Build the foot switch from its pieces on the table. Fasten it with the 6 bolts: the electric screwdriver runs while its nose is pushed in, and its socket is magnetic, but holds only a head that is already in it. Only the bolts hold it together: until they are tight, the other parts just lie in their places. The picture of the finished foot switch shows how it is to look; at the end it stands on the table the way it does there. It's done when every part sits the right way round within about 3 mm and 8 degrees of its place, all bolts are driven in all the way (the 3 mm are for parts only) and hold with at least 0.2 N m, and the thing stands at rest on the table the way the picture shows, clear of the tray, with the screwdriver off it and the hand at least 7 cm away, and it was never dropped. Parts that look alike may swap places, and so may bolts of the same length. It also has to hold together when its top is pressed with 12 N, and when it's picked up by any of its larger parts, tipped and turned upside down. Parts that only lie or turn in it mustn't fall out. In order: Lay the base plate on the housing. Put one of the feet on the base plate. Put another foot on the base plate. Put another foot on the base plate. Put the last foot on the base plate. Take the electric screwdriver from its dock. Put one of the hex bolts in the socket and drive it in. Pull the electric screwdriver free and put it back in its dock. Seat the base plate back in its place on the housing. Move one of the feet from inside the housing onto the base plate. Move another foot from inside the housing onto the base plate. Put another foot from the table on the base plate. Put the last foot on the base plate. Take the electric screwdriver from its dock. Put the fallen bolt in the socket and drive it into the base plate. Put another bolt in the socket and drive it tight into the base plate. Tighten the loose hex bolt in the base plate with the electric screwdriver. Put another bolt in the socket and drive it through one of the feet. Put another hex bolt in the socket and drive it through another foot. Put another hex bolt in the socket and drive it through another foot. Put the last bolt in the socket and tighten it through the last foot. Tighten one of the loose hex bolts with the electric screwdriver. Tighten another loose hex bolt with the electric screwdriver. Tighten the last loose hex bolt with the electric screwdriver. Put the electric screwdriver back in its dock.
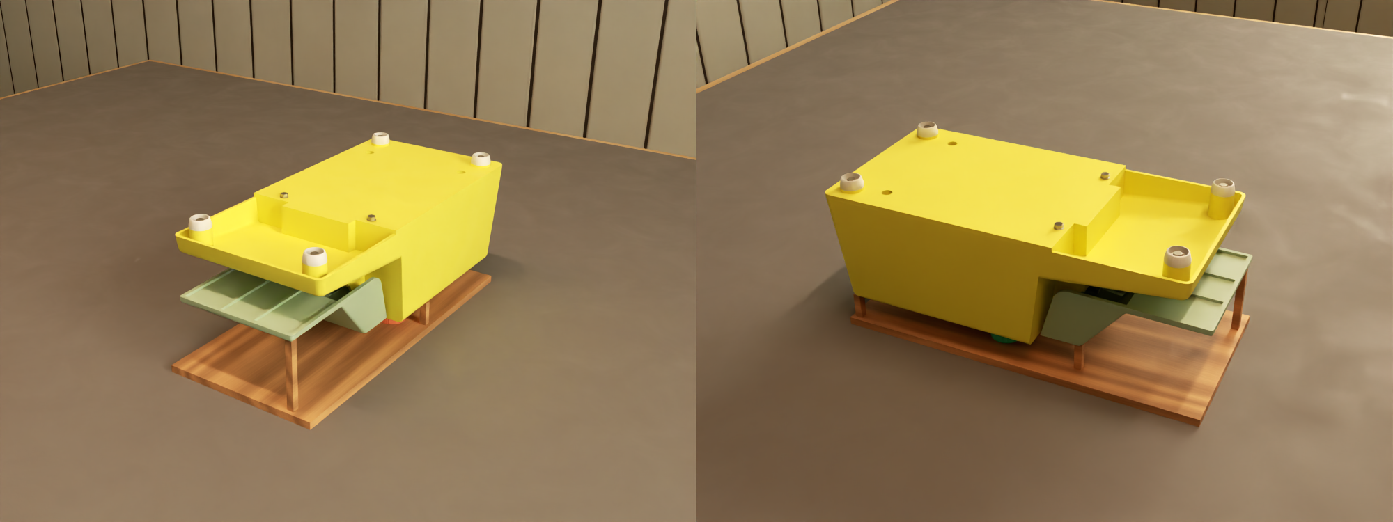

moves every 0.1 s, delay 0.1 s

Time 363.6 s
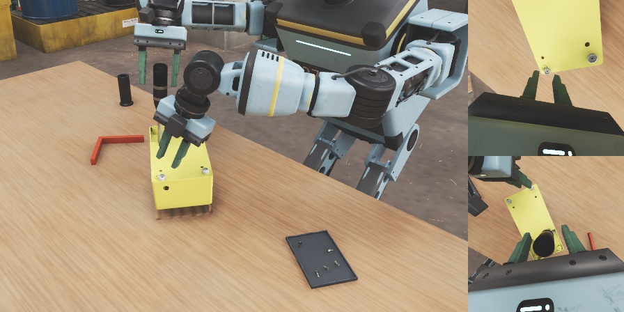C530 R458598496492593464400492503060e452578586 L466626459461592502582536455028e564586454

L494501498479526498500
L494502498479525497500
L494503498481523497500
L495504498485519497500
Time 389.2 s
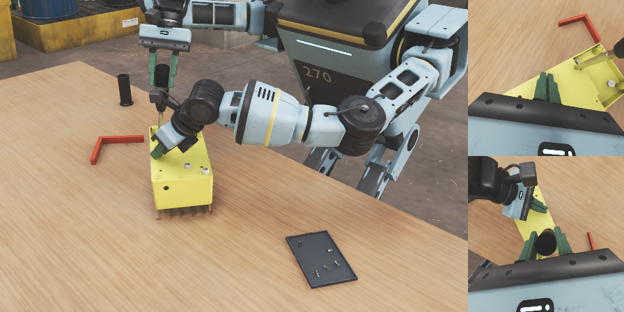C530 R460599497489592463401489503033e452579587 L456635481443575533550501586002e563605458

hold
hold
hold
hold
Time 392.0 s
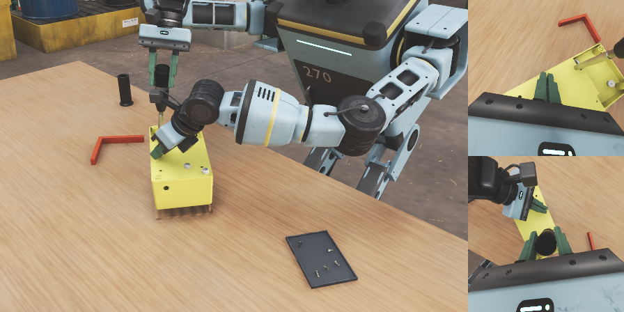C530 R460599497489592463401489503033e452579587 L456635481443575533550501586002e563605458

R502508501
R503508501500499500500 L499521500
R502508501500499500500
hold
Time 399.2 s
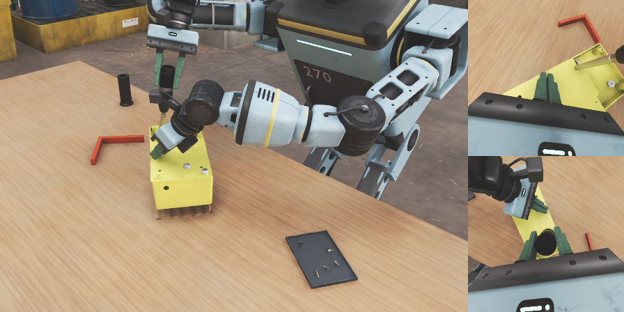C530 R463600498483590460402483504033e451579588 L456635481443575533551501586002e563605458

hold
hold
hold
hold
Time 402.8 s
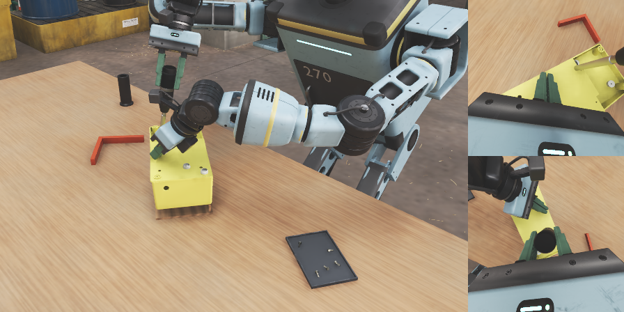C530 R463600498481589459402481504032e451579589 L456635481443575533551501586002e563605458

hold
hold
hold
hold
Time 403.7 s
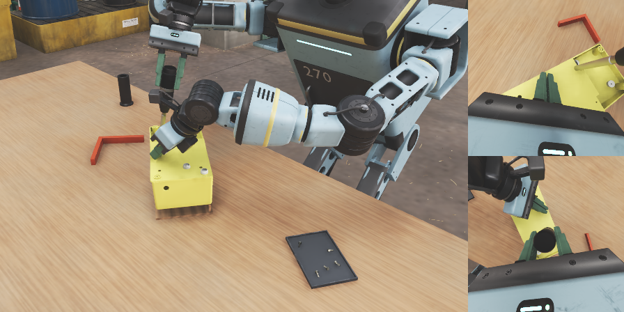C530 R463600499481589459402482504032e451580589 L456635481443575533551501586002e563605458

hold
R505512501
hold
R505512500
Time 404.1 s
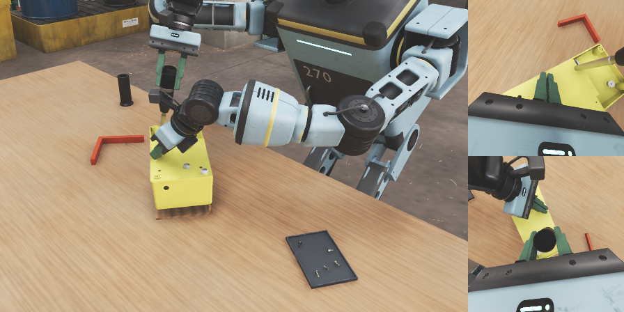C530 R463600499481589459402481504032e451580589 L456635481443575533551501586002e563605458

R505513500
R505512500
hold
hold
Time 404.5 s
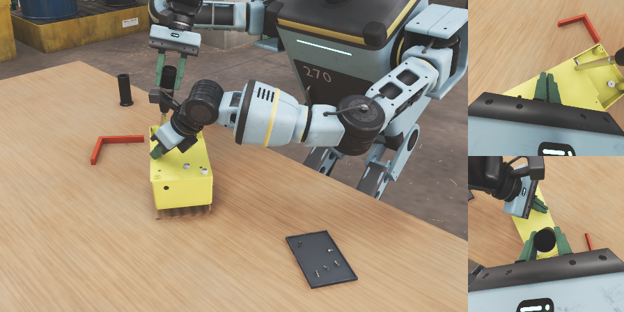C530 R463600499481589459402481504032e451580589 L456635481443575533551501586002e563605458

R507513501502499500500
R508513501501498501500 L497527498
R508514501
R508514501502498500500
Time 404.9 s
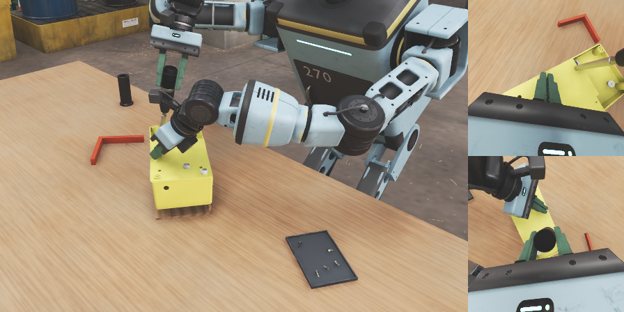C530 R463600499480589459402480505032e451580589 L456635481443575533551500586002e563605458

hold
hold
hold
hold
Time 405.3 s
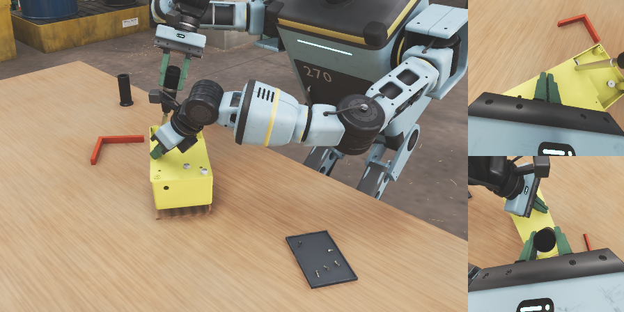C530 R465600499477588458403477504032e451580590 L456635481443575533551501586002e563605458

hold
hold
hold
hold
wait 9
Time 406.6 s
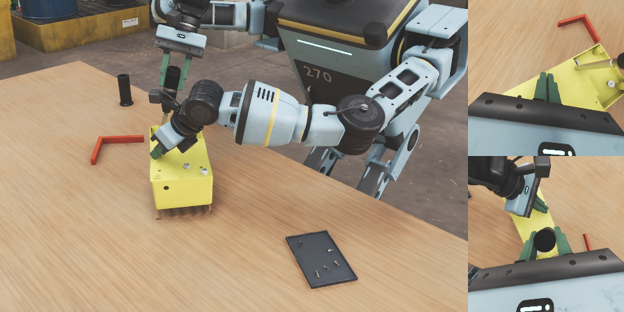C530 R465601499477588458403477504032e451580589 L456635481443575533551500586002e563605458

hold
hold
hold
hold
hold
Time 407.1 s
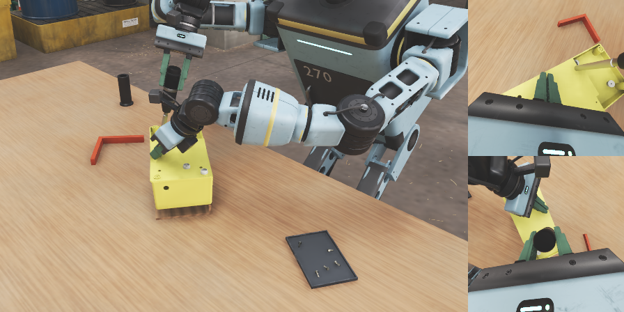C530 R465601499477588458403476504032e451580590 L456635481443575533551501586002e563605458

hold
hold
hold
hold
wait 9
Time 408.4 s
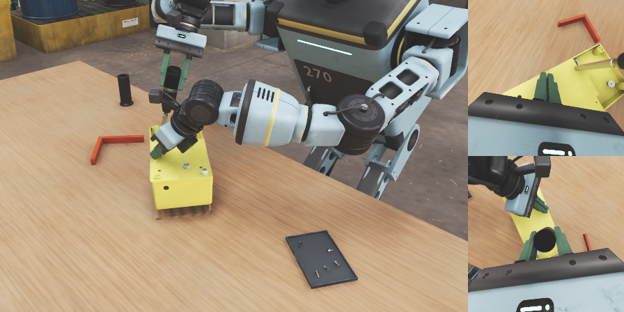C530 R465601499477588458403476504032e451580590 L456635481443575533551501586002e563605458

hold
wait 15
R502513499503499496500
R503514499503500497500
R504514499503500497500
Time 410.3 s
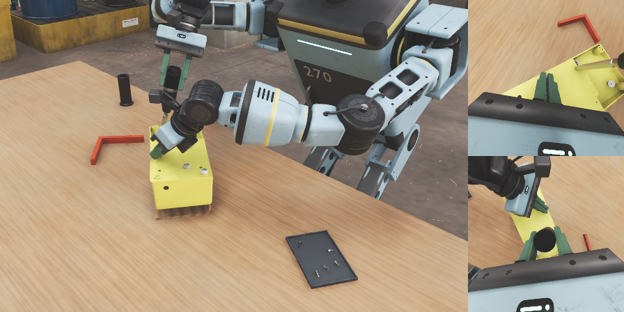C530 R465601499477588458403476504032e451580590 L456635481443575533551501586002e563605458

R504514499503499498500 L498527498
R504514500
hold
hold
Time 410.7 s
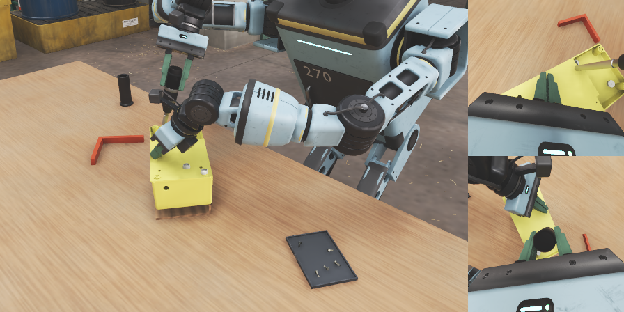C530 R466601499475587457403475505032e451580590 L456635481443575533551501586002e563605458

R503514499503499497500
hold
hold
hold
hold
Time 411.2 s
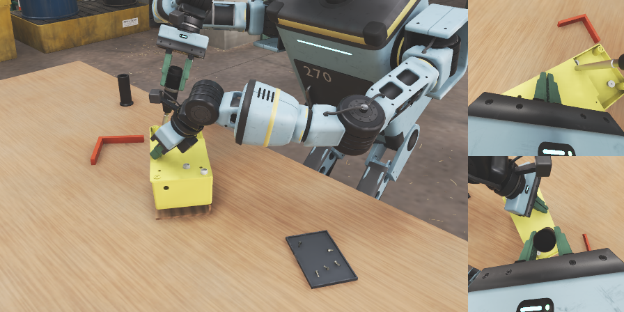C530 R466601500475587457403475505032e451580590 L456635481443575533551501586002e563605458

hold
hold
hold
hold
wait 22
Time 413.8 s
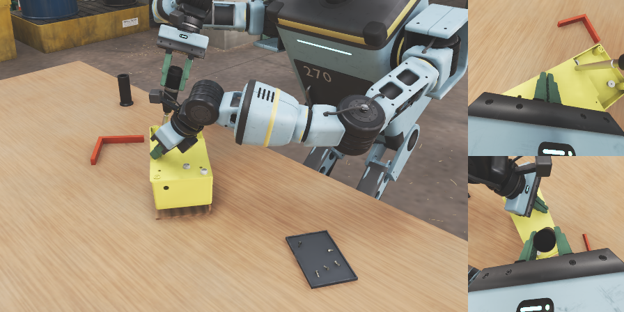C530 R466601500475587457403475505032e451580590 L456635481443575533551501586002e563605458

R503513499
R504514499
R505514500502499498500 L497527498
R506514500502499499500 L497526498
R506514500
hold
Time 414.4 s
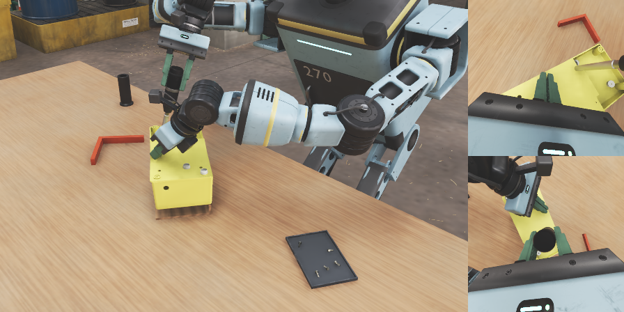C530 R466601500474586457404474505032e451580590 L456635481443575533551500586002e563605458

hold
hold
R505513500
hold
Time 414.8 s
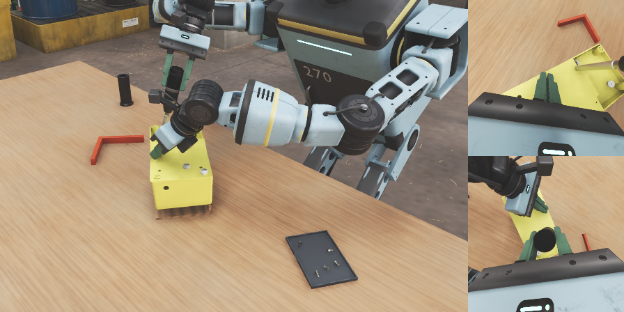C530 R466601500474586457404474505032e451580590 L456635481443575533551500586002e563605458

hold
hold
hold
hold
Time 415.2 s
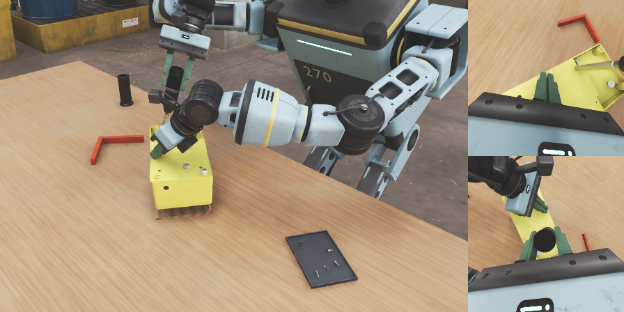C530 R466601500474586457404473506032e451580590 L456635481443575533551500586002e563605458

hold
hold
hold
hold
hold
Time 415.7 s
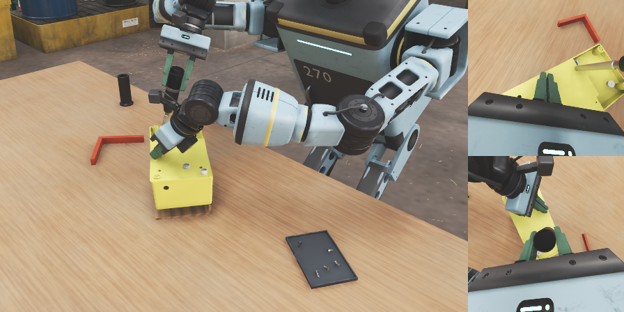C530 R466601500474586457404473505032e451580590 L456635481443575533551500586002e563605458

hold
hold
hold
hold
hold
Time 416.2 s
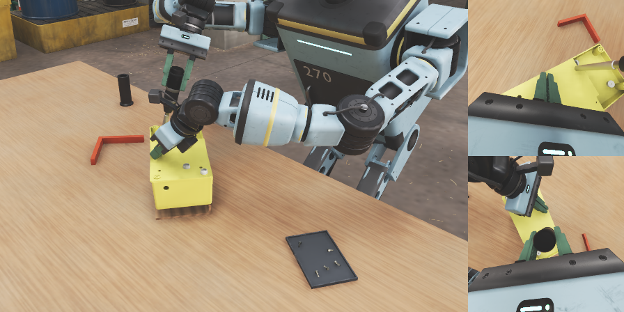C530 R466601500474586457404473506032e451580590 L456635481443575533551500586002e563605458

hold
hold
hold
hold
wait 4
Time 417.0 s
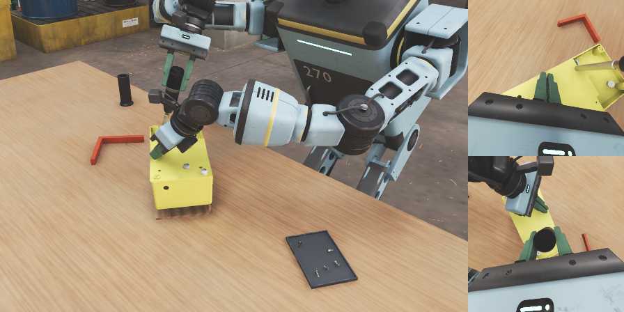C530 R466601500473586457404473505032e451580590 L456635481443575533551500586002e563605458

hold
R506514500502498498500
R507514500502498499500
R508515500
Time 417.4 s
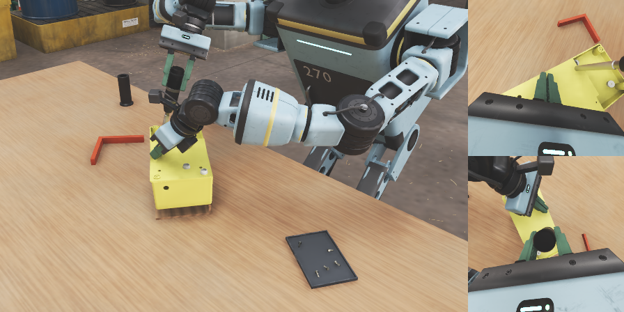C530 R467601500473586457404473505032e451580590 L456635481443575533551500586002e563605458

R508515500502498499500
hold
hold
hold
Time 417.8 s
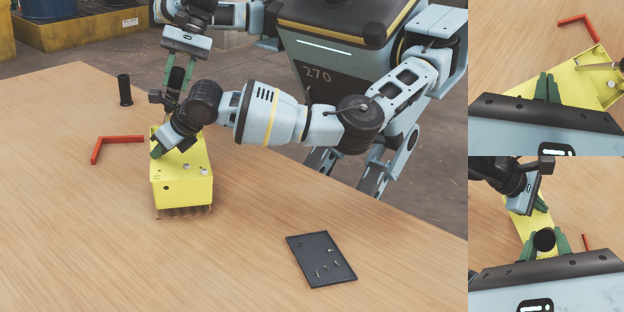C530 R467601500472585456404472506032e451580590 L456635481443575533551500586002e563605458

hold
R507515500
R507514500
hold
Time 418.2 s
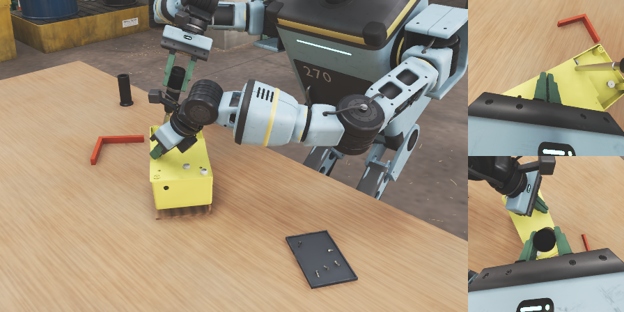C530 R467601500472585456404472506032e451580590 L456635481443575534551500586002e563605458

hold
R507515500
hold
R507514500
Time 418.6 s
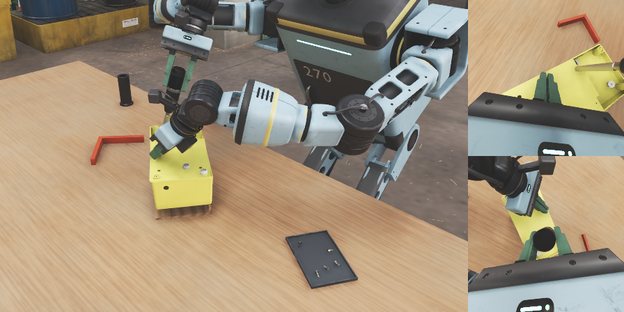C530 R467601500472585456404472506032e451580590 L455635481443575533551500586002e563605458

hold
hold
hold
hold
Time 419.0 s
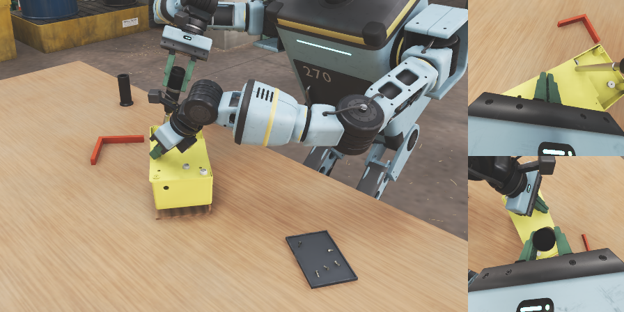C530 R467601500472585456404472506032e451580590 L455635481443575533551500586002e563605458

hold
hold
R507514500
R507513500
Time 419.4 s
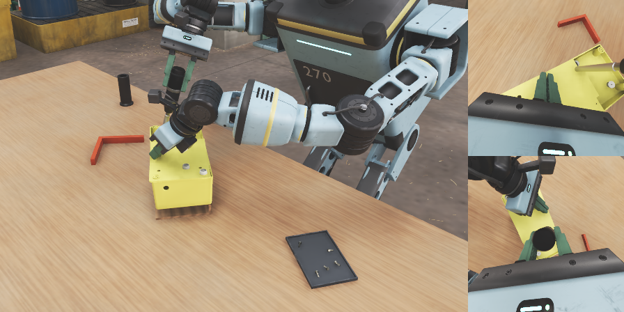C530 R467602500472585456404472506032e451580590 L455635481443575533551500586002e563605458

hold
hold
hold
hold
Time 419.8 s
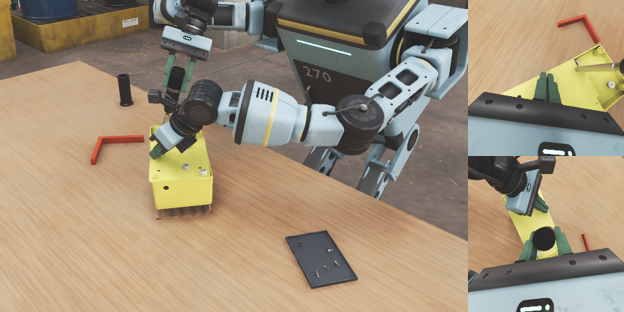C530 R467602500472585456404472506032e451580590 L455635481443575533551500586002e563605458

hold
hold
hold
hold
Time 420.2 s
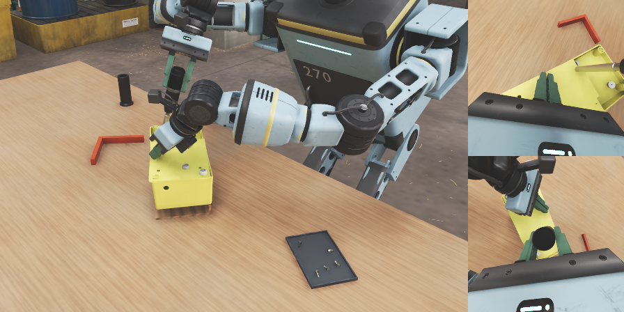C530 R467602500472585456404472506032e451580590 L455635481443575533551501586002e563605458

hold
hold
hold
hold
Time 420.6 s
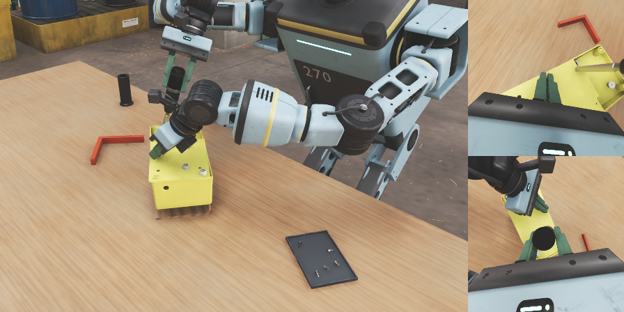C530 R467602500472585456404472506032e451580590 L455635481443575533551500586002e563605458

R508512499
hold
R508512500502498499500 L499527498
R509513500
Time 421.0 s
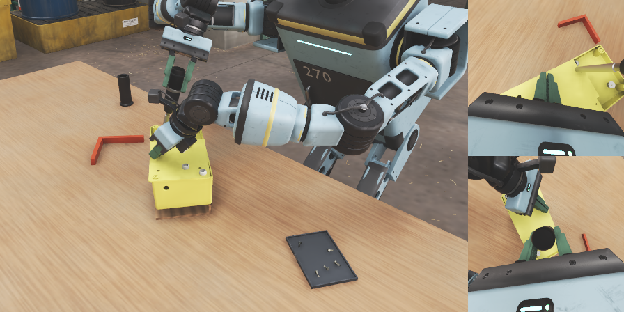C530 R467602500472585456404472506032e451580590 L455635481443575533551501586002e563605458

R510513500503498500500
R510514500503497500500 L498528498
R498501498500500499500 L498502498500500500500
hold
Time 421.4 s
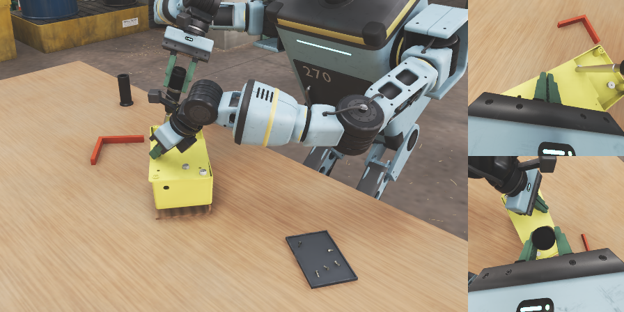C530 R467602500471585455405471507032e451580590 L455634481443575534551500586002e563605458

hold
hold
hold
hold
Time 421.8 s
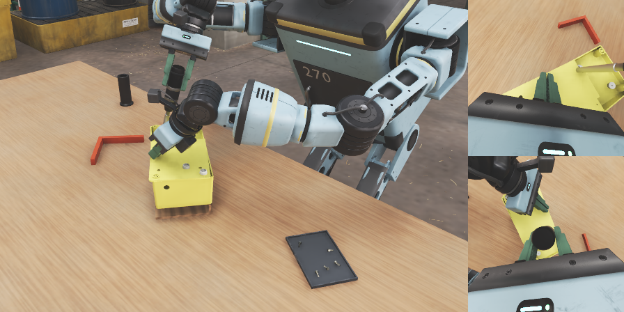C530 R467601500473586456404473506032e451580590 L455634481443575534551500586002e563605458

hold
hold
hold
hold
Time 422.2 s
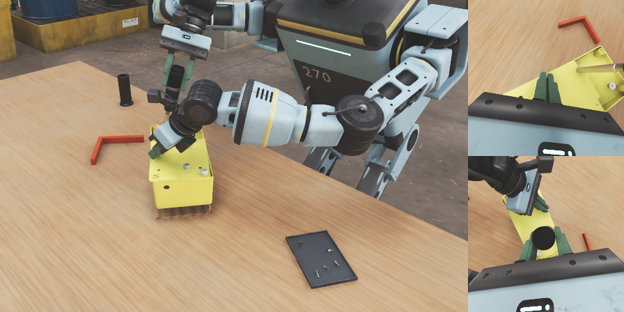C530 R467601500473585456404473507032e451580591 L455634481443575534551501586002e563604458

hold
hold
hold
hold
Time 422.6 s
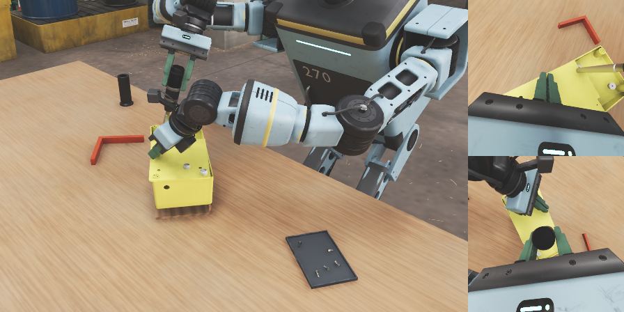C530 R467601500473585456404473508032e451580591 L455634481443575534551501586002e563604458

hold
hold
hold
hold
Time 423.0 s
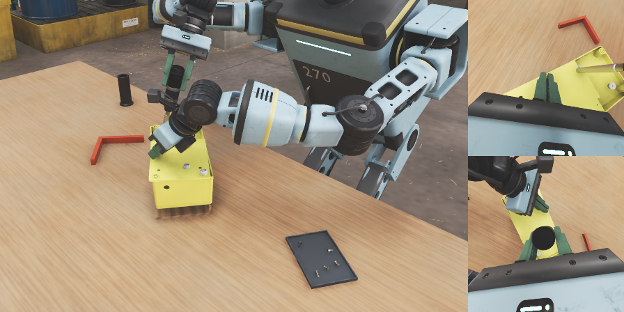C530 R466601500473585456404473508032e451580591 L455634481443575534551501586002e563605458

hold
hold
hold
hold
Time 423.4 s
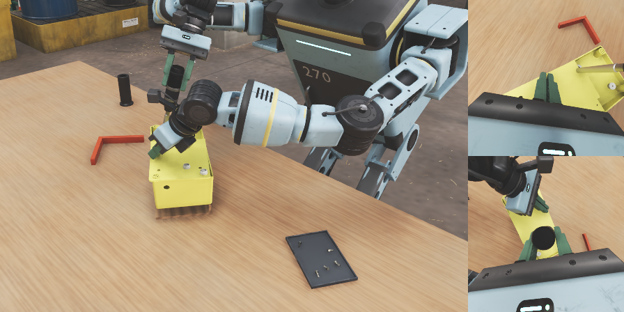C530 R466601500473585456404473508032e451580591 L455634481443575534551501586002e563605458

hold
hold
hold
hold
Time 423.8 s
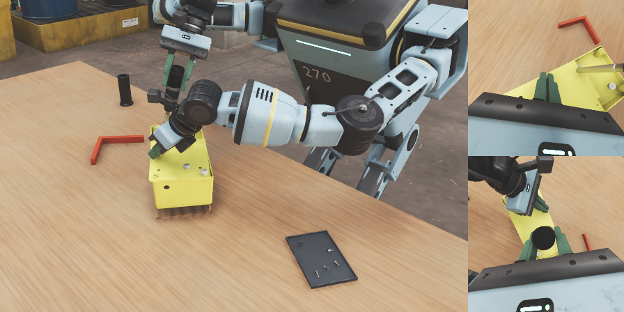C530 R466601500473585456404473508032e451580591 L455634481443575534551501586002e563605458

hold
hold
hold
hold
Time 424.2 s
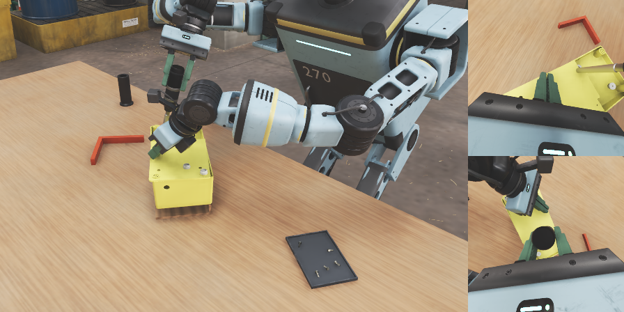C530 R466601500473585455404473508032e451580591 L455634481443575534551501586002e563605458

hold
hold
hold
hold
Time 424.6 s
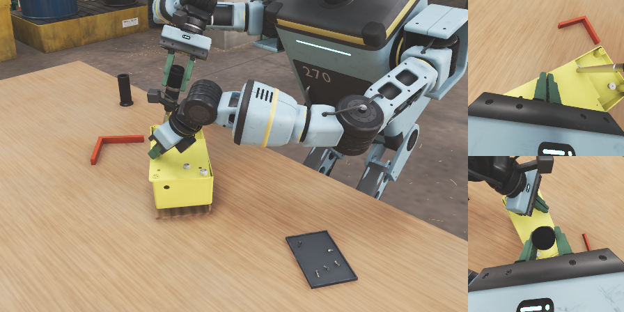C530 R466601500473585455404473508032e451580591 L455634481443575534551501586002e563605458

hold
hold
hold
hold
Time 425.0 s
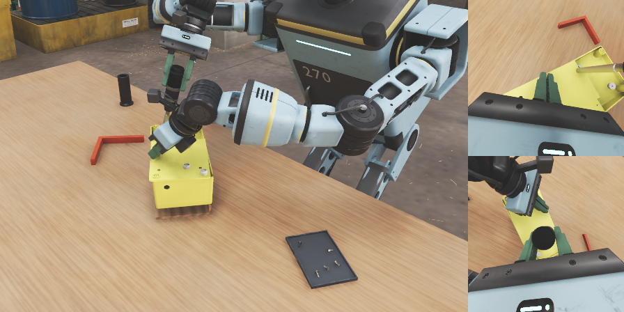C530 R466601500473585455404473508032e451580591 L455634481443575534551501586002e563605458

hold
hold
hold
hold
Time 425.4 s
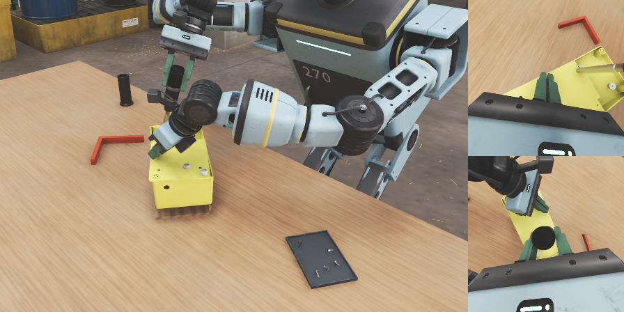C530 R466601500473585455404473508032e451580591 L455634481443575534551501586002e563605458

hold
hold
hold
hold
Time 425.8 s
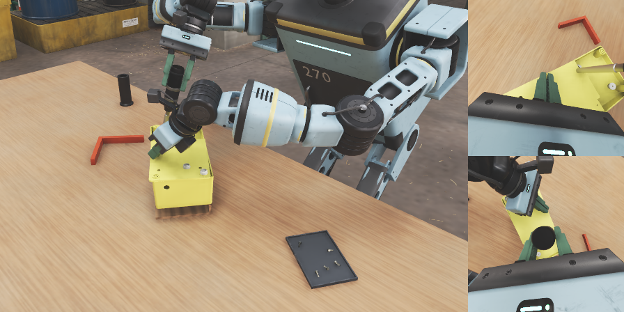C530 R466601500473585455404473508032e451580591 L455634481442575534551501586002e563605458

hold
hold
hold
hold
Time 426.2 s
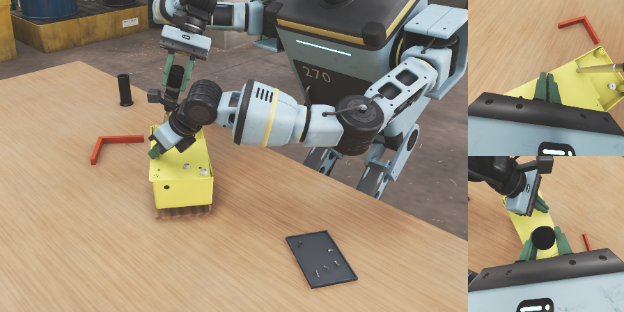C530 R466601500472585455404473508032e451580591 L455634481442575534551501586002e563605458

hold
hold
hold
hold
